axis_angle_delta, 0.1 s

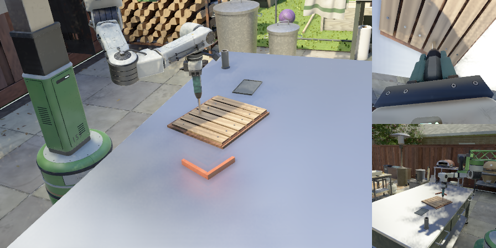R 676 52 900, 0 0 -100, 39 -92 0, 31. Base. Camera 1344 -1214 1559, -44 75 -50, 89 45 -10

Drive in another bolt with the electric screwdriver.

position: 0.0 0.0 0.8; rotation: 0.95 0.28 -0.14 0.1; gripper: 0.0
base: 0.0 0.0 0.0
